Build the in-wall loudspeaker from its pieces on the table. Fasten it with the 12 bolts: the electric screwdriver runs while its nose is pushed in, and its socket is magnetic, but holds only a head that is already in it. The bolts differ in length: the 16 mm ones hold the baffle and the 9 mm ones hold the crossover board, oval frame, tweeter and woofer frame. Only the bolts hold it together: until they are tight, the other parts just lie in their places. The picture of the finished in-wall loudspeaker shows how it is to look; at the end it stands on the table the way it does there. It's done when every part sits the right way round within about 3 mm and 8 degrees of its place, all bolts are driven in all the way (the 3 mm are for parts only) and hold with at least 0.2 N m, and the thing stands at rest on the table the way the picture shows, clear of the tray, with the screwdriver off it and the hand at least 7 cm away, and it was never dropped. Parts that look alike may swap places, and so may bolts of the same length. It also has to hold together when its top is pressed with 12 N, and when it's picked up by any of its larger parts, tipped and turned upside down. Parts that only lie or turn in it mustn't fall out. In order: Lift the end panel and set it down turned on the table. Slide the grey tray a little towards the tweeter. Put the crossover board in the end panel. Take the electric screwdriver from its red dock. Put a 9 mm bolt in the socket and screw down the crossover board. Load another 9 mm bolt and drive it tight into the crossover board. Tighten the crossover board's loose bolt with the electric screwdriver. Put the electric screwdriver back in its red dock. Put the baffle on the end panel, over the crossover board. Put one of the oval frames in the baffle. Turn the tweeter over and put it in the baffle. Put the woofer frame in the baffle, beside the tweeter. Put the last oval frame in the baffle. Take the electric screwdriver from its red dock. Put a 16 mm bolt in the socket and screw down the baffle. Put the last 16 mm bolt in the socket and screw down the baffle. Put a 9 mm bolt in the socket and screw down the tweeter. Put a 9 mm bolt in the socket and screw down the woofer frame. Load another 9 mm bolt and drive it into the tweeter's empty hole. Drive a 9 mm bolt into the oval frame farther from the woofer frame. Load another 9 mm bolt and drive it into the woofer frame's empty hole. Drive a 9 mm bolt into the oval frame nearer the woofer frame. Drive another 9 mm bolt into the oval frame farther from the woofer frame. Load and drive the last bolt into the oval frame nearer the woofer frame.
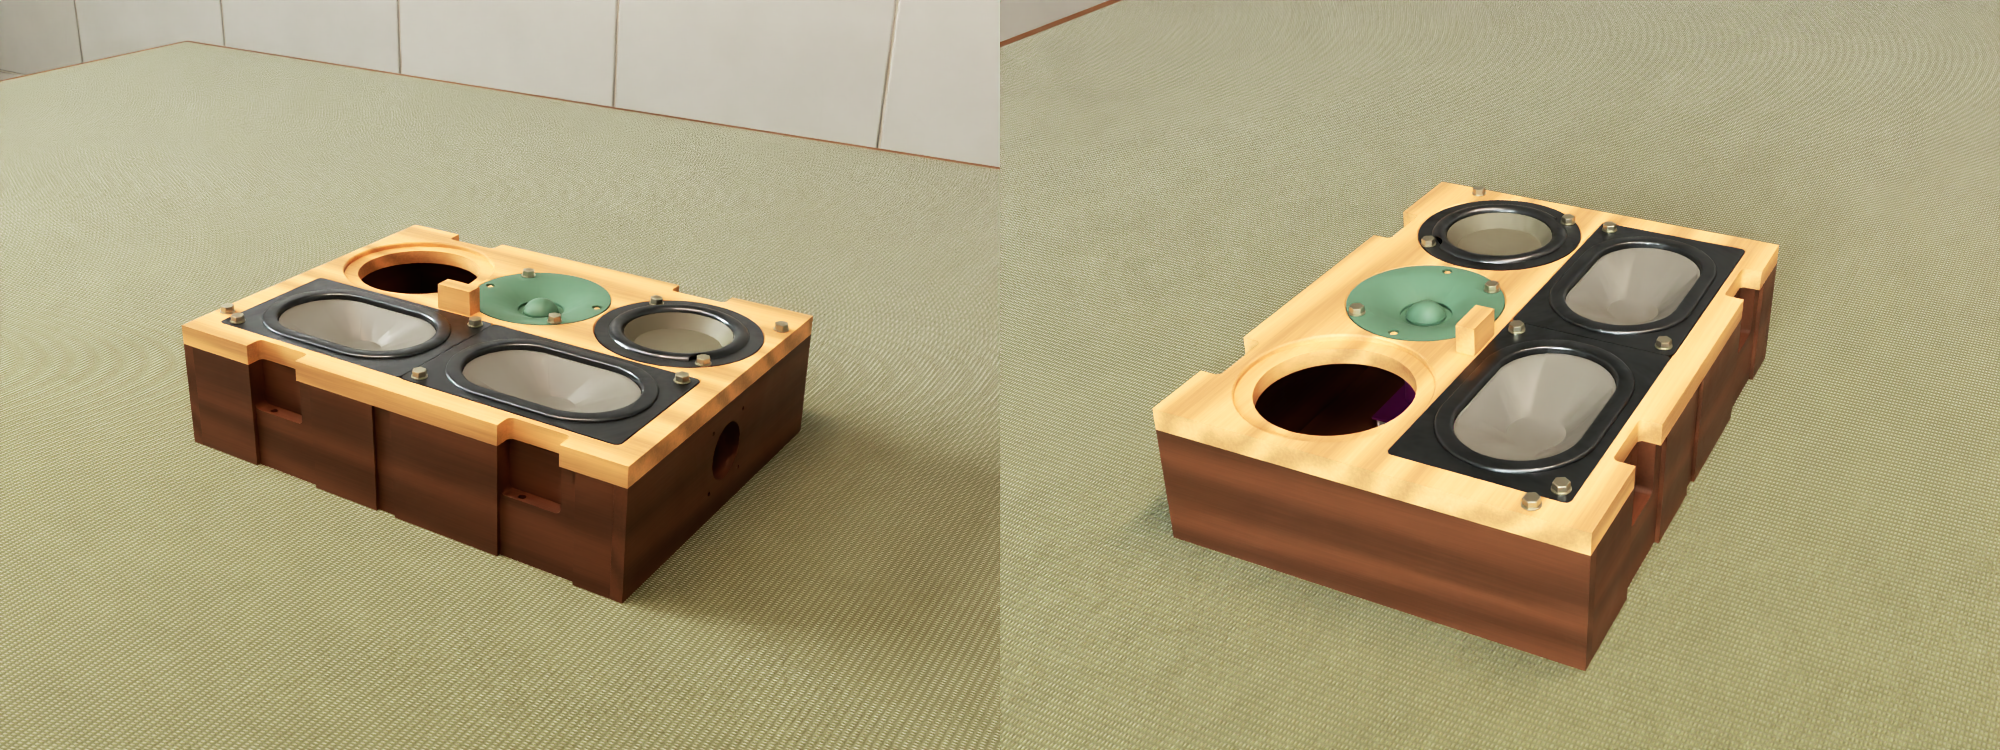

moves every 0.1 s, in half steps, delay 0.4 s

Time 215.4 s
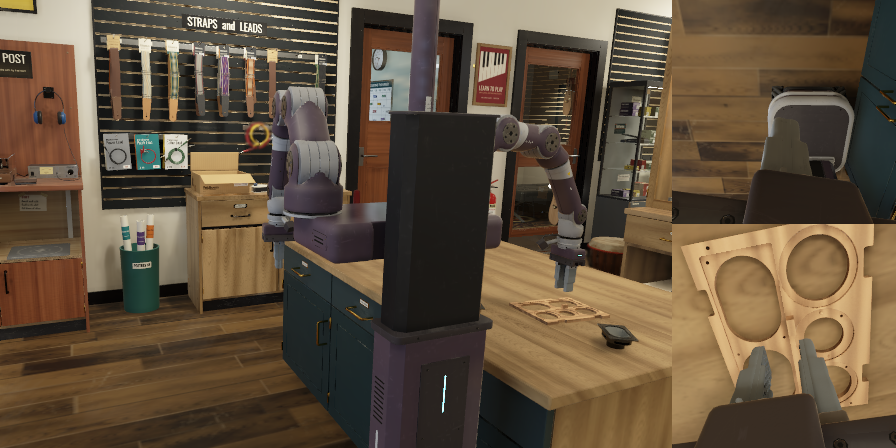C511 R677625643500600500535500406027e639514621 L460613641500600500596500527000e470496607

hold
hold
hold
hold
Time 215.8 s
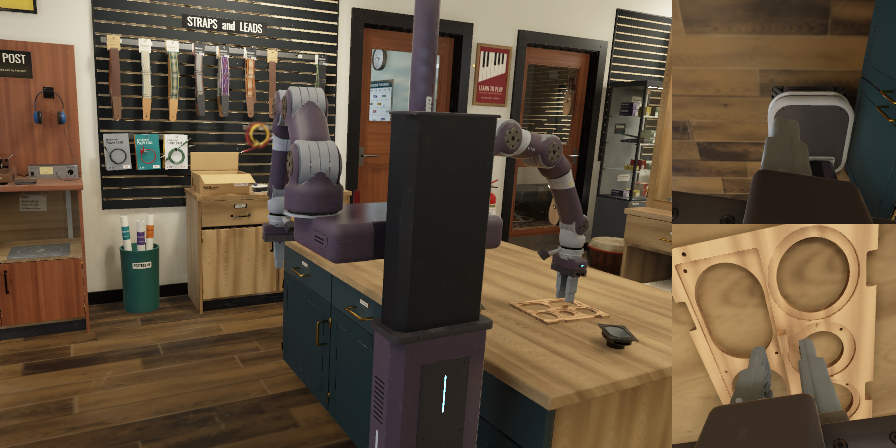C511 R678632641500600500534500406027e641519621 L460613641500600500596500527000e470496607

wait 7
R499500498
R499504498
R499508498
R499510498
R499510498
R499510498
